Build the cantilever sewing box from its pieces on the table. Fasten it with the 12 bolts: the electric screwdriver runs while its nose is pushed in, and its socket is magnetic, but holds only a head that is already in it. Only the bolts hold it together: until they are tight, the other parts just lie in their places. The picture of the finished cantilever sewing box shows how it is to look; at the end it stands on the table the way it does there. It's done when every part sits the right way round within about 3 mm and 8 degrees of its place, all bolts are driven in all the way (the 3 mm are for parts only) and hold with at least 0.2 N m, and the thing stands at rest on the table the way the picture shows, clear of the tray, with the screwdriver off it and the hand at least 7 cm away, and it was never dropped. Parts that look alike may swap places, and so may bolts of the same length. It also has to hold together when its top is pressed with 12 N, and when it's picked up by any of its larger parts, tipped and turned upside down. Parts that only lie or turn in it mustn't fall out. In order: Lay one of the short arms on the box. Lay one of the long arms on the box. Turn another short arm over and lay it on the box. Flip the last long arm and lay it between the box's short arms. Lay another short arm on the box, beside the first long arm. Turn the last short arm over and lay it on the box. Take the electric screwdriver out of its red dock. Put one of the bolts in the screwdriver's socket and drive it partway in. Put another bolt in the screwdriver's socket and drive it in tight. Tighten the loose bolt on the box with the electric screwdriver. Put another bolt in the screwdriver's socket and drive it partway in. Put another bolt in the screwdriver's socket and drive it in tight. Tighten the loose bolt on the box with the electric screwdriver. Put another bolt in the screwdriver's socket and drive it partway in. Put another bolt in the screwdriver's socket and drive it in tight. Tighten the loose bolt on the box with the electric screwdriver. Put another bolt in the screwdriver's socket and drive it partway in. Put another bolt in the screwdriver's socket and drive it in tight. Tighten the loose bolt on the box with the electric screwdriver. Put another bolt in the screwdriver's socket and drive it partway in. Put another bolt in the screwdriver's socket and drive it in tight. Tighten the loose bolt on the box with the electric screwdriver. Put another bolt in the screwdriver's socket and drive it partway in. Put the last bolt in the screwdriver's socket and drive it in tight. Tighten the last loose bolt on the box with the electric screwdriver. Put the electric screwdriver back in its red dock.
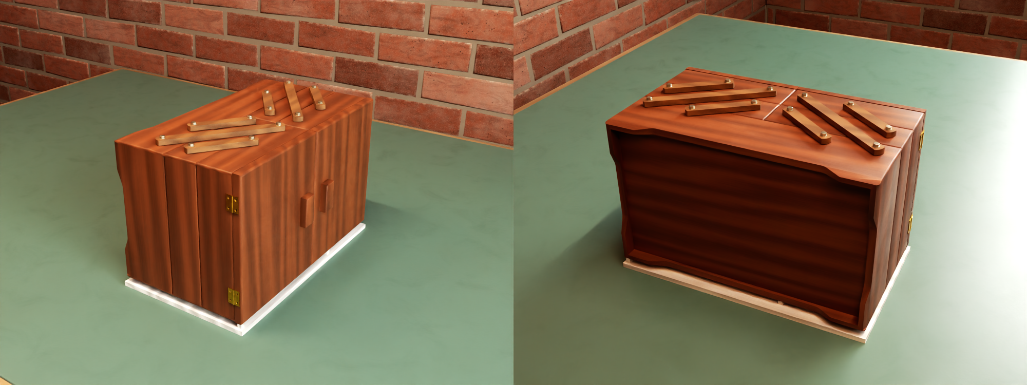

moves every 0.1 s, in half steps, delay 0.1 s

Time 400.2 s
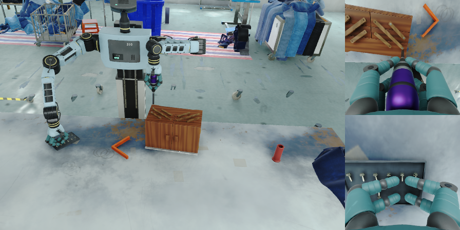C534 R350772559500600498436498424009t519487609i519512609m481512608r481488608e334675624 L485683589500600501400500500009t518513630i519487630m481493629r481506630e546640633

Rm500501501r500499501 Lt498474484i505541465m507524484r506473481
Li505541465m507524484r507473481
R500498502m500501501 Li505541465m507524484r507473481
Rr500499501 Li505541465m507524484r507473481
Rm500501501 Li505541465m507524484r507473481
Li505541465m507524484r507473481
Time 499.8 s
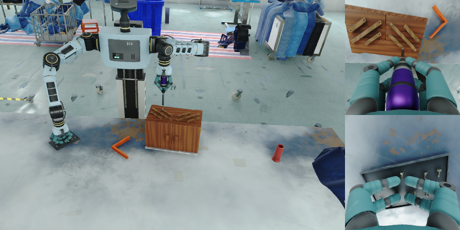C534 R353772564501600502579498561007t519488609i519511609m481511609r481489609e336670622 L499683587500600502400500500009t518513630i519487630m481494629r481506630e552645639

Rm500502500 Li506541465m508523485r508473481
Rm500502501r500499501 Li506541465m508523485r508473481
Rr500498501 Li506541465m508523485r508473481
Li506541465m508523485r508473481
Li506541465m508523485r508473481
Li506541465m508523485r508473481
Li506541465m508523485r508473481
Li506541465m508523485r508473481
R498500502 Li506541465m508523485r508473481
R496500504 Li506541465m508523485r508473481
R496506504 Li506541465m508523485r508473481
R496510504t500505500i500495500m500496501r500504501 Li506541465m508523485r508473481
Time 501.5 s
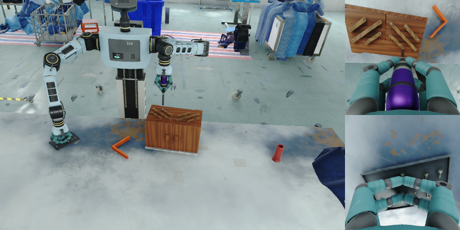C534 R353772565501600501579498561000t519495609i519506608m481506608r481494608e336670622 L499683587500600502400500500009t518513630i519487630m481494629r481506630e552645638

Rt500501499i500497498m500498499r500502499 Li506541465m508523485r508473481
Li506541465m508523485r508473481
R500506504 Li506541465m508523485r508473481
R500504502 Li506541465m508523485r508473481
Li506541465m508523485r508473481
R500502502 Li506541465m508523485r508473481
Li506541465m508523485r508473481
Li506541465m508523485r508473481
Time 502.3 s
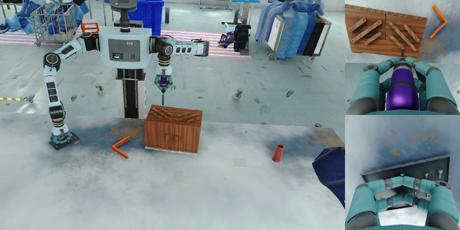C534 R353772565501600502579498561000t519495608i519505608m481506607r481494607e336670622 L499683587500600502400500500009t518513630i519487630m481494629r481506630e552645638

R500500504 Li506541465m508523485r508473481
Li506541465m508523485r508473481
R500498502 Li506541465m508523485r508473481
Rt500502499i500497498m500497499r500503499 Li506541465m508523485r508473481
R500496502i500496498m500496498r500504498 Li506541465m508523485r508473481
Rt500503498i500495497r500505497 Li506541465m508523485r508473481
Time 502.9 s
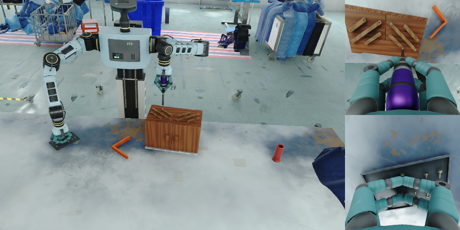C534 R353772565501600502579498561000t519495608i519505608m481506608r481494608e336670622 L499683587500600502400500500009t518513630i519487630m481494629r481506630e552645639

R500496502m500495497 Li506541465m508523485r508473481
R500494502 Li506541465m508523485r508473481
R500490502 Li506541465m508523485r508473481
R500486504 Li506541465m508523485r508473481
R500484504 Li506541465m508523485r508473481
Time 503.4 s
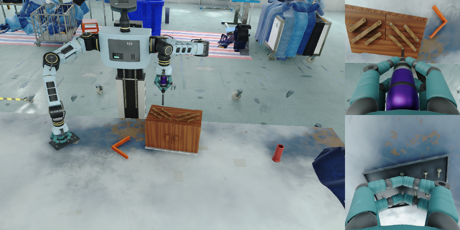C534 R353770564501600502579498561000t519495608i519505608m481506608r481494608e335669622 L499683587500600502400500500009t518513630i519487630m481494629r481506630e552645639

R500480504 Li506541465m508523485r508473481
R498480502 Li506541465m508523485r508473481
R498484502 Li506541465m508523485r508473481
Li506541465m508523485r508473481
Li506541465m508523485r508473481
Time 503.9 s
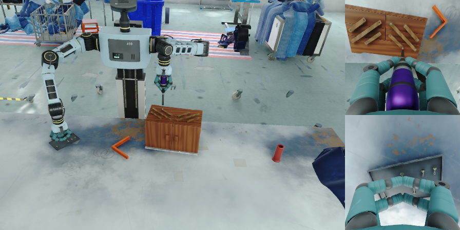C534 R352767565501600502579498561000t519495608i519505608m481506608r481494608e334667623 L499683587500600502400500500009t518513630i519487630m481494629r481506630e552645639

Li506541465m508523485r508473481
Li506541465m508523485r508473481
Li506541465m508523485r508473481
Li506541465m508523485r508473481
Li506541465m508523485r508473481
Li506541465m508523485r508473481
Li506541465m508523485r508473481
Li506541465m508523485r508473481
Li506541465m508523485r508473481
Li506541465m508523485r508473481
Li506541465m508523485r508473481
R502492502500496500500 Li506541465m508523485r508473481
R504476504498488498500 Li506541465m508523485r508473481
R508466505498478494500 Li506541465m508523485r508473481
R513466507497468492500 Li506541465m508523485r508473481
R517476507497460490500 Li506541465m508523485r508473481
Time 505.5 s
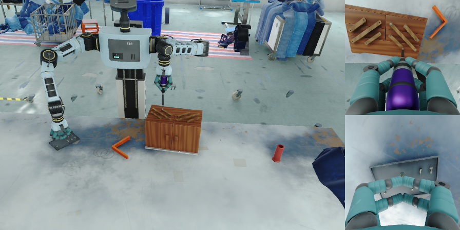C534 R354763565503600501572497569000t519495608i519505608m481506608r481494608e331665624 L499683587500600502400500500009t518513630i519487630m481494629r481506630e552645639

R521484510497456490500 Li506541465m508523485r508473481
R523490510495454488500 Li506541465m508523485r508473481
R525492510495454488500 Li506541465m508523485r508473481
R525492510493454489500 Li506541465m508523485r508473481
R527492512493454489500 Li506541465m508523485r508473481
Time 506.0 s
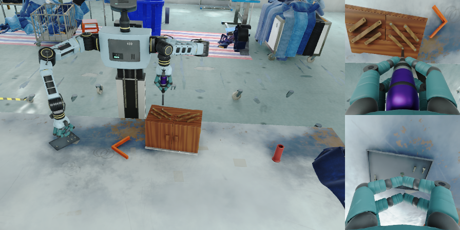C534 R359761566511599500545495589000t519495608i519505608m481506608r481494608e329664627 L499683587500600502400500500009t518513630i519487630m481494629r481506630e552645639

R525492512493454489500 Li506541465m508523485r508473481
R525492512493454489500e494496506 Li506541465m508523485r508473481
R523492512491456489500 Li506541465m508523485r508473481
R525492512491456491500 Li506541465m508523485r508473481
R525492512489456491500 Li506541465m508523485r508473481
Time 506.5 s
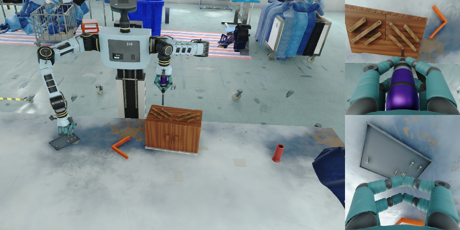C534 R365759568518598499513499599000t519495608i519505608m481506608r481494608e327664628 L499683587500600502400500500009t518513630i519487630m481494629r481506630e552645638

R523492512489454491500 Li506541465m508523485r508473481
R523494512489454491500 Li506541465m508523485r508473481
R523492510487454491500 Li506541465m508523485r508473481
R525492510487456491500 Li506541465m508523485r508473481
R525492510485456491500 Li506541465m508523485r508473481
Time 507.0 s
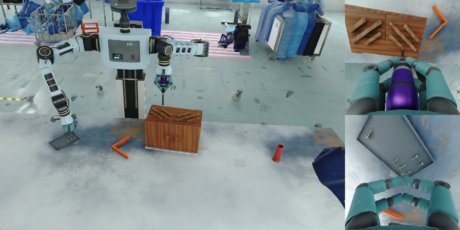C534 R370758570525597497480508598000t519495608i519505608m481506608r481494608e325664631 L499683587500600502400500500009t518513630i519487630m481494629r481506630e552645638

R525492512485456491500 Li506541465m508523485r508473481
R527494512485456491500 Li506541465m508523485r508473481
R527494512485456493500 Li506541465m508523485r508473481
R527494512483456493500 Li506541465m508523485r508473481
R525494510483458493500 Li506541465m508523485r508473481
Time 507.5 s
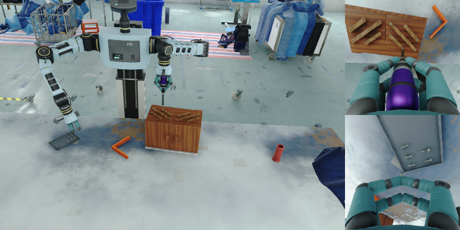C534 R376757572531595495451521585000t519495608i519505608m481506608r481494608e323665632 L499683587500600502400500500009t518513630i519487630m481494629r481506630e552645638

R525494512483458493500 Li506541465m508523485r508473481
R525492512481458492500e498500504 Li506541465m508523485r508473481
R523492512481456492500 Li506541465m508523485r508473481
R523492512481458492500 Li506541465m508523485r508473481
R523494512478458494500 Li506541465m508523485r508473481
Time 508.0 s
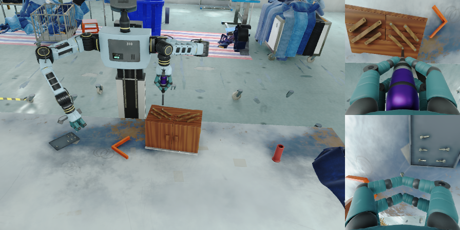C534 R382755574538592493429534562000t519495608i519505608m481506608r481494608e322665634 L499683587500600502400500500009t518513630i519487630m481494629r481506630e552645639

R523494512478458494500 Li506541465m508523485r508473481
R525492512478458494500 Li506541465m508523485r508473481
R525492512478458494500 Li506541465m508523486r508473481
R525492512476460494500 Li506541465m508523486r508473481
R525494512476460494500 Li506541465m508523485r508473481
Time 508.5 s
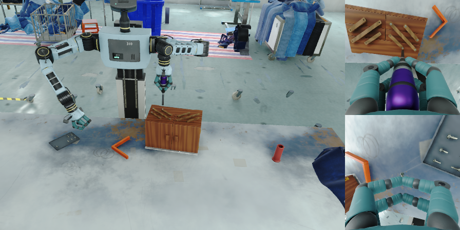C534 R387754576544590491416544531000t519495608i519505608m481506608r481494608e321667636 L499683587500600502400500500009t518513630i519487630m481494630r481506630e552645639

R525494512474460494500 Li506541465m508523485r508473481
R525494512474460494500 Li506541465m508523485r508473481
R525492512474460494500 Li506541465m508523485r508473481
R525494512474462496500 L492496501500498502500i506541465m508523485r508473481
R525492510472462496500 L474494500502496506500i506541465m508523485r508473481
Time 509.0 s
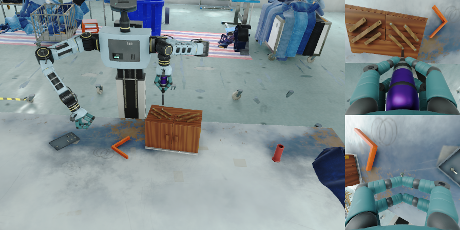C534 R393753578550586489413550497000t519495608i519505608m481506608r481494608e321668637 L499683587500600502400500500009t518513630i519487630m481494629r481506630e552645638

R527494510472462496500 L450494496503492512500i506541465m508523485r508473481
R525494510472462496500 L424492492507488519500i506541465m508523485r508473481
R525494510470462496500 L407492489508482525500i506541465m508523485r508473481
R523492510470462496500 L397492486510480529500i506541465m508523485r508473481
R525492512470464496500 L391494485510480531500i506541465m508523485r508473481
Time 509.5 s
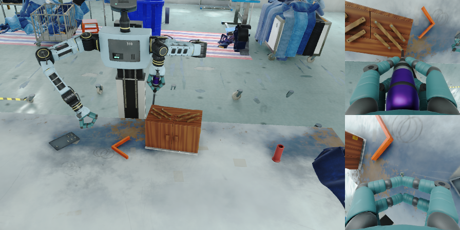C534 R398751579555582486420548463000t519495608i519505608m481506608r481494608e320670638 L483682585486599506401487490009t518513630i519487630m481494629r481506630e546644631

R525492512470464496500 L385496487512480531500i506541465m508523485r508473481e457500454
R527492512468464495500 L382506491514478531500i506541465m508523485r508473481
R525492512468464497500 L386522491515476533500i506541465m508523485r508473481
R525492510468466497500e502504500 L394544492517476533500i506541465m508523485r508473481
R525492510468466497500 L410564491517478533500i506541465m508523485r508473481
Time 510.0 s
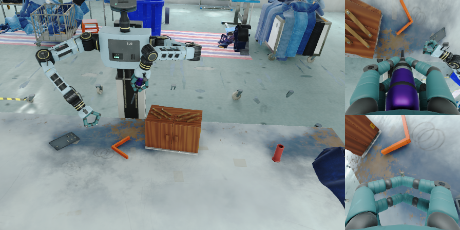C534 R404750581561577483435538434000t519495608i519505608m481506608r481494608e320672639 L459685582464592512409468473009t518513630i519487630m481494629r481506630e538647622

R525492510466466497500 L424580492517478533500i506541465m508523485r508473481
R525494512466466497500 L438592493517480533500i506541465m508523485r508473481
R525494512466468497500 L446598496518480529500i506541465m508523485r508473481
R525494514466468497500 L450596500516484525500i506541465m508523485r508473481
R527494512464468497500 L452590504513488519500i506541465m508523485r508473481
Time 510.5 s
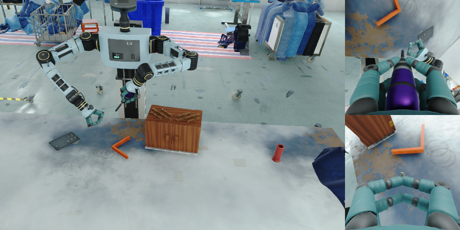C534 R409748583567572480454519413000t519495608i519504608m481506608r481494608e320674640 L444704580443580518423455456009t518513630i519487630m481494629r481506630e534659619

R525500512464470497500 L453578508507492513500i506541465m508523485r508473481
R521510512466472497500 L457564511i506541465m508523485r508473481
R515522509472478498500 L465550511500496504500i506541465m508523485r508473481
R509526507480484500500 L475534510i506541465m508523485r508473481
L487520507i506541465m508523485r508473481
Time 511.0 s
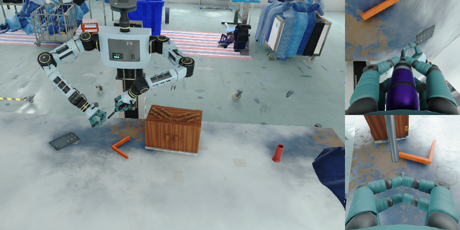C534 R413751585572566478471499404000t519495608i519504608m481506608r481494608e322679641 L435717581438576519427452451009t518513629i519487630m481494629r481506630e530666617

R502508502494496500500 Li506541465m508523485r508473481
R502502502498498500500 Li506541465m508523485r508473481
Rt500502500i500498499m500497499r500503499 Li506541465m508523485r508473481
Li506541465m508523485r508473481
Ri500497498m500497498 Li506541465m508523485r508473481
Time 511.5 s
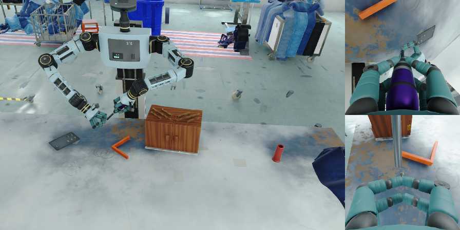C534 R413752585572566478473497404000t519496609i519505609m481506609r481494609e322680641 L434718582437576518427452451009t518513629i519487630m481494629r481506630e530667617

Rt500501499r500503498 Li506541465m508523485r508473481
Rt500502498i500496497r500504497 Li506541465m508523485r508473481
Rm500496498 Li506541465m508523485r508473481
Rr500504498 Li506541465m508523485r508473481
Rt500502499 Li506541465m508523485r508473481
Li506541465m508523485r508473481
Li506541465m508523485r508473481
Li506541465m508523485r508473481
Li506541465m508523485r508473481
Li506541465m508523485r508473481
Li506541465m508523485r508473481
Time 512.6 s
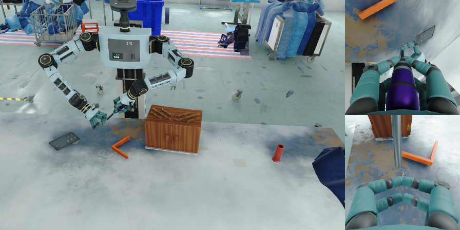C534 R413752585572566478473497404000t519496609i519505609m481506609r481494609e322680641 L434718582437576518427452451009t518513629i519487630m481494629r481506630e530667617

Li506541465m508523485r508473481
Li506541465m508523485r508473481
Li506541465m508523485r508473481
Li506541465m508523485r508473481
Rt500503498m500496497r500505497 L500502498498504500500i506541465m508523485r508473481
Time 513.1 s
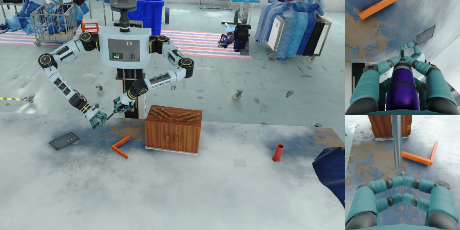C534 R413752585572566478473497404000t519496609i519505609m481506609r481494609e322680641 L434718582437576518427452451009t518513629i519487630m481494629r481506630e530667617

Ri500495496m500495496r500505496 L498508494498506500500i506541465m508523485r508473481
Rt500504497i500494496m500494496r500506496 L496512494498506500500i506541465m508523485r508473481
L494514496498504500500i506541465m508523485r508473481
Li506541465m508523485r508473481
Li506541465m508523485r508473481
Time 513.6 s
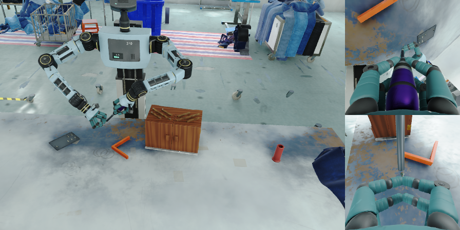C534 R413752585572566478473497404000t519496609i519505609m481506609r481494609e322680641 L433721580438576520426451454009t518513629i519487630m481494629r481506630e528668616

Li506541465m508523485r508473481
Li506541465m508523485r508473481
R500498502 Li506541465m508523485r508473481
Li506541465m508523485r508473481
Li506541465m508523485r508473481
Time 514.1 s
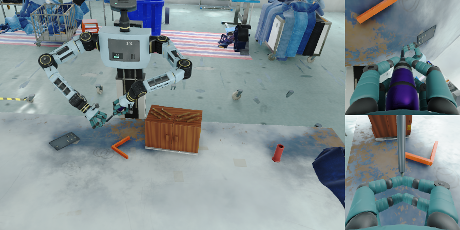C534 R413752585572566478473497404000t519496609i519504609m481506609r481494609e322680641 L433721580438576519426451454009t518513629i519487630m481494629r481506630e528668616

Li506541465m508523485r508473481
Li506541465m508523485r508473481
Li506541465m508523485r508473481
Li506541465m508523485r508473481
Rt500505496i500493495m500493495r500507495 Li506541465m508523485r508473481
R502496502t500507494i500490491m500489491r500510491 Li506541465m508523485r508473481
R502496500t500508494i500489491r500511491 Li506541465m508523485r508473481
R504496500m500489491 Li506541465m508523485r508473481
Rt500506495i500491493m500491493r500509493 Li506541465m508523485r508473481
R504498502t500504497i500494496m500494496r500506496 Li506541465m508523485r508473481
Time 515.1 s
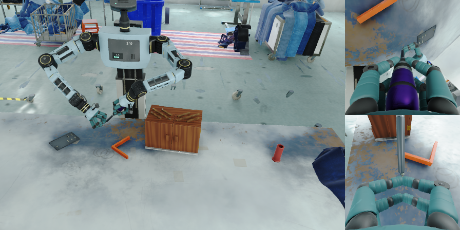C534 R414752585572566478473497404000t519496609i519504609m481505608r481495608e322679641 L433721580438576519426451454009t518513629i519487630m481494629r481506630e528668616

R502498504t500502499i500496498m500497498r500503498 Li506541465m508523485r508473481
Li506541465m508523485r508473481
Rt500503498i500496497m500496497r500504497 Li506541465m508523485r508473481
R500496502i500495496 Li506541465m508523485r508473481
Rt500504497i500494496m500494496r500506496 Li506541465m508523485r508473481
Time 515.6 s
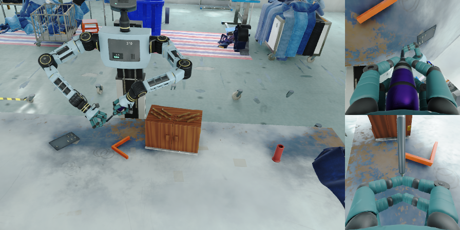C534 R414752585572566478473497404000t519496609i519505609m481506609r481494609e322679641 L433721580438576519426451454009t518513629i519487630m481494629r481506630e528668616

R500496500 Li506541465m508523484r508473481
R502498500t500505496i500493495m500493495r500507495 Li506541465m508523484r508473481
R504498500i500493494 Li506541465m508523485r508473481
Ri500492494m500492494r500508494 Li506541465m508523485r508473481
R504498502t500506496 Li506541465m508523485r508473481
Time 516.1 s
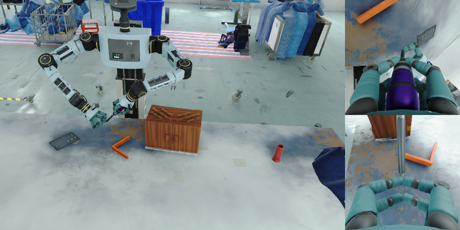C534 R414752585572566478473497404000t519496609i519504609m481506609r481495609e322679641 L433721580438576519426451454009t518513629i519487630m481494629r481506630e528668616

R504496504t500506495i500491493m500491493r500509493 Li506541465m508523485r508473481
Li506541465m508523485r508473481
R502494502 Li506541465m508523485r508473481
Rt500504496i500494495m500494495r500506495 Li506541465m508523485r508473481
R502496500t500503498i500496497m500496497r500504497 Li506541465m508523485r508473481
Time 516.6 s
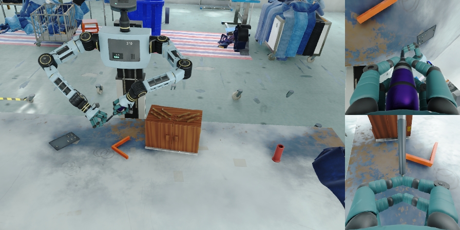C534 R414751585572566478473497404000t519496609i519504609m481505609r481495609e322679641 L433721580438576519426451454009t518513630i519487630m481494629r481506630e528668616

Li506541465m508523485r508473481
Li506541465m508523485r508473481
Li506541465m508523485r508473481
Rt500504497i500495496m500495496r500505496 Li506541465m508523485r508473481
Ri500494496m500494496r500506496 Li506541465m508523485r508473481
Ri500493495 Li506541465m508523485r508473481
Rt500505496m500493495r500507495 Li506541465m508523485r508473481
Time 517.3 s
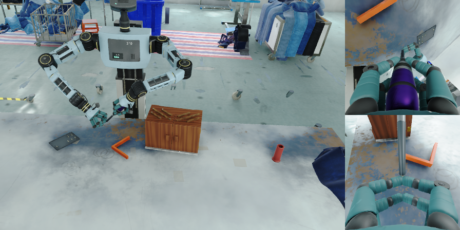C534 R414751585572566478473497404000t519496609i519504609m481506609r481495609e322679641 L433721580438576519426451454009t518513630i519487630m481494629r481506630e528668616

Ri500492494 Li506541465m508523485r508473481
Rr500508494 Li506541465m508523485r508473481
R500500502i500494496m500494496r500506496 Li506541465m508523485r508473481
R498502502t500504497i500495496m500495496r500505496 Li506541465m508523485r508473481
R498502504t500503498i500495497m500496497r500504497 Li506541465m508523485r508473481
R496504504i500496497 Li506541465m508523485r508473481
Rm500497498r500503498 Li506541465m508523485r508473481
R496504504i500497498 Li506541465m508523485r508473481
R498504504t500502498 Li506541465m508523485r508473481
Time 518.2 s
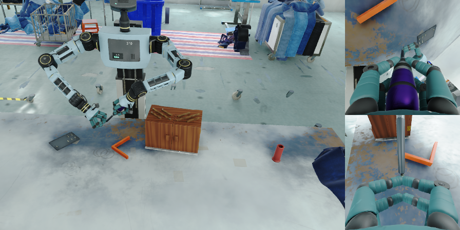C534 R413752585572566478473497404000t519496609i519505609m481506609r481494609e322679641 L433721580438576519426451454009t518513629i519487630m481494629r481506630e528668616

Li506541465m508523485r508473481
R500500502 Li506541465m508523485r508473481
Li506541465m508523485r508473481
Li506541465m508523485r508473481
Rr500503498 Li506541465m508523485r508473481
Li506541465m508523485r508473481
Li506541465m508523485r508473481
Li506541465m508523485r508473481
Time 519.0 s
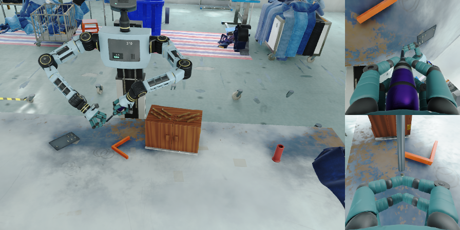C534 R413752585572566478473497404000t519495609i519505609m481506609r481494609e322680641 L433721580438576519426451454009t518513629i519487630m481494629r481506630e528668616

Li506541465m508523484r508473481
Li506541465m508523484r508473481
Li506541465m508523485r508473481
Rt500504497i500495496m500495496r500505496 Li506541465m508523485r508473481
Ri500494496m500494496r500506496 Li506541465m508523485r508473481
Li506541465m508523484r508473481
Li506541465m508523484r508473481
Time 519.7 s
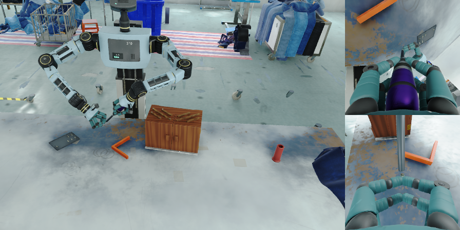C534 R413752585572566478473497404000t519496609i519505609m481506609r481494609e322680641 L433721580438576519426451454009t518513629i519487630m481494629r481506630e528668616

Li506541465m508523485r508473481
Li506541465m508523485r508473481
Li506541465m508523485r508473481
Li506541465m508523484r508473481
Li506541465m508523484r508473481
Li506541465m508523485r508473481
L504492504i506541465m508523485r508473481
L506488504i506541465m508523484r508473481
L507484507i506541465m508523484r508473481e506488500
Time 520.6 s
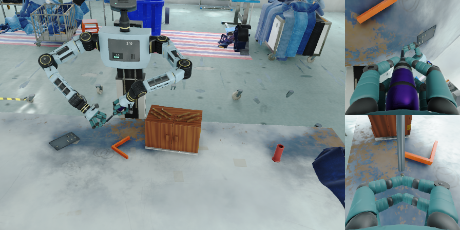C534 R413752585572566478473497404000t519496609i519504609m481506609r481494609e322680641 L433721580438576519426451454009t518513629i519487630m481494629r481506630e528668616

L505484508i506541465m508523484r508473481
R502500502 Li506541465m508523485r508473481
Li506541465m508523485r508473481
Li506541465m508523484r508473481
L502496502i506541465m508523484r508473481
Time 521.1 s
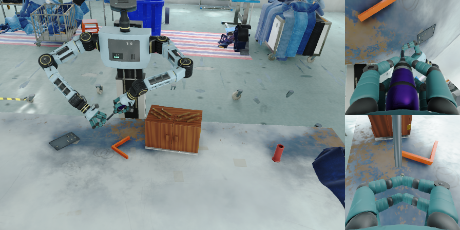C534 R413753585572566478473497404000t519496609i519504609m481506609r481494609e322680641 L434719581438576519426451454009t518513629i519487630m481494629r481506630e529667616

Li506541465m508523484r508473481
Li506541465m508523485r508473481
Li506541465m508523485r508473481
Li506541465m508523484r508473481
L502498502i506541465m508523484r508473481
Li506541465m508523484r508473481
Li506541465m508523485r508473481
Li506541465m508523485r508473481
Li506541465m508523484r508473481
Li506541465m508523484r508473481
Li506541465m508523484r508473481
Li506541465m508523484r508473481
Li506541465m508523484r508473481
Li506541465m508523485r508473481
Li506541465m508523485r508473481
Li506541465m508523484r508473481
Li506541465m508523484r508473481
L502498502498502502500i506541465m508523484r508473481
L500504500494508504500i506541465m508523484r508473481
L498510498488514503500i506541465m508523484r508473481
L496514498486518505500i506541465m508523484r508473481
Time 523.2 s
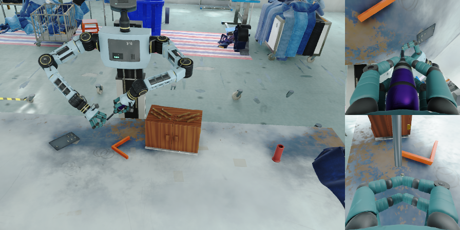C534 R413753585572566478473497404000t519496609i519504609m481506609r481494609e322680641 L434719581438576519425450457009t518513629i519487630m481494629r481506630e529667616

L496514498486518503500i506541465m508523484r508473481
L494510500490512503500i506541465m508523484r508473481
R500498502 L496506502i506541465m508523484r508473481
Li506541465m508523484r508473481
L500500502i506541465m508523484r508473481
